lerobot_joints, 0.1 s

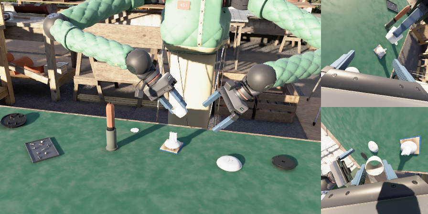R joints 72 38 -86 101 99 -49 72, 767 28 208, -1 68 -74, -33 -70 -64, 46. L joints 64 50 -75 100 105 -56 -22, 780 148 194, 1 -68 -73, -87 -37 34, 110. Torso joints 756. Base. Camera 1753 144 668, -89 -16 -42, -19 98 3
{"right_j1.pos": 72.2, "right_j2.pos": 37.5, "right_j3.pos": -85.6, "right_j4.pos": 100.8, "right_j5.pos": 98.6, "right_j6.pos": -49.3, "right_j7.pos": 72.4, "right_grip.pos": 42, "left_j1.pos": 63.8, "left_j2.pos": 50.4, "left_j3.pos": -75.1, "left_j4.pos": 100.3, "left_j5.pos": 105.0, "left_j6.pos": -56.5, "left_j7.pos": -22.3, "left_grip.pos": 100, "t1.pos": 755.5, "forward.pos": 0.0, "left.pos": 0.0, "turn_left.pos": 0.0}

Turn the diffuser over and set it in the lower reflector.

{"right_j1.pos": 76.0, "right_j2.pos": 35.0, "right_j3.pos": -90.4, "right_j4.pos": 100.7, "right_j5.pos": 92.5, "right_j6.pos": -53.9, "right_j7.pos": 77.5, "right_grip.pos": 33, "left_j1.pos": 67.0, "left_j2.pos": 50.4, "left_j3.pos": -79.7, "left_j4.pos": 100.6, "left_j5.pos": 98.5, "left_j6.pos": -60.0, "left_j7.pos": -17.7, "left_grip.pos": 100, "t1.pos": 756.8, "forward.pos": 0.0, "left.pos": 0.1, "turn_left.pos": 0.0}
